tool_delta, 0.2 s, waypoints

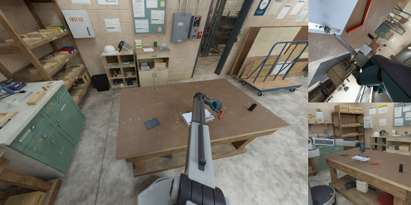R 593 673 625, 40 10 -91, 88 23 42, 0, tips 36 65 101, 19 32 73, 5 28 74, -9 26 68, -20 28 68. Base. Camera 872, 0 67 74, 100 0 0

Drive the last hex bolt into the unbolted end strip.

R503502501500500500500t498502499i501499494m500501501r500500493l503501486 B500500500
